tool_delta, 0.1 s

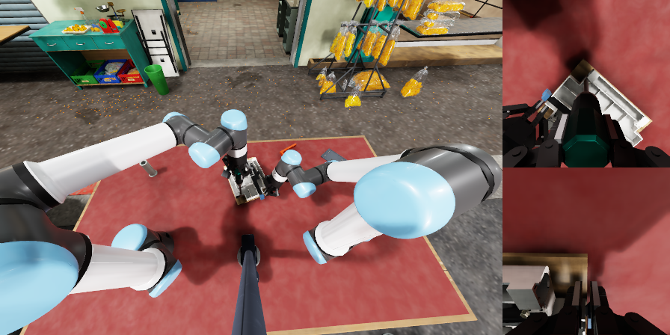R 88 818 396, -29 95 -10, 38 2 -93, 8. L -55 615 385, -1 100 -4, -90 1 44, 33. Camera 852, 0 83 56, 100 0 0

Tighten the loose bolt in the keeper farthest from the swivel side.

R501501504498500501501 L495506496500500500467
